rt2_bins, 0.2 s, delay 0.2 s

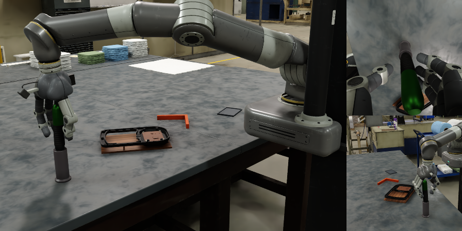R 504 555 158, 3 -9 -100, 100 3 3, 47, tips 0 -36 176, 30 34 178, 0 34 178, -30 34 178. Base. Camera -533 1065 542, 70 -64 -30, -68 -73 -1

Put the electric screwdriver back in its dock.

0 128 124 138 128 128 128 154 128 128 128 128 128 128 128 128 128 128 128 128 128 128 128
